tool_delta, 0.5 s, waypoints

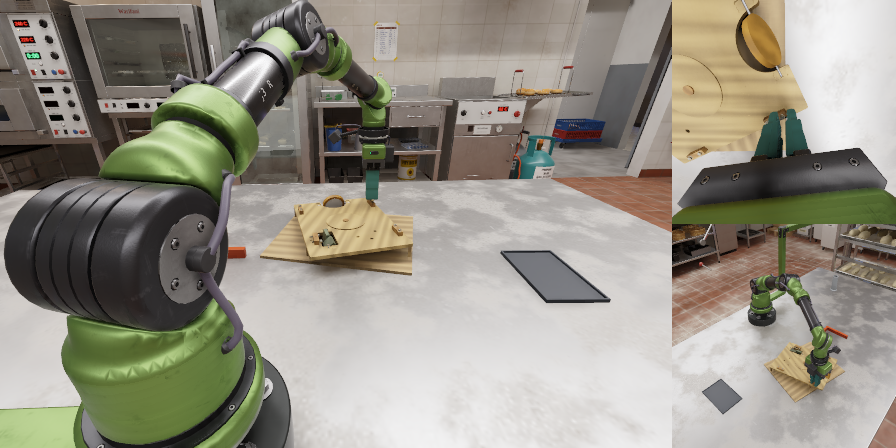R 83 253 712, 1 100 0, 6 0 100, 11. Camera 314, -1 43 90, 100 1 0

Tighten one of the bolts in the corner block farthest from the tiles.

R502504500500500413500
